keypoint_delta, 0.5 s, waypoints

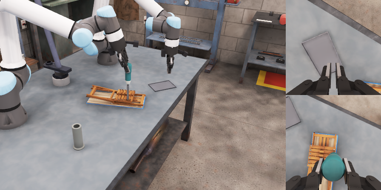R -63 539 1192, 34 94 1, -2 1 -100, 34. L 174 641 1397, -1 100 0, 4 0 -100, 8. Camera 772, 2 51 86, 100 -3 0

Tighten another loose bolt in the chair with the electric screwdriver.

R500500500500500467501500534 L500500500500500496500500505
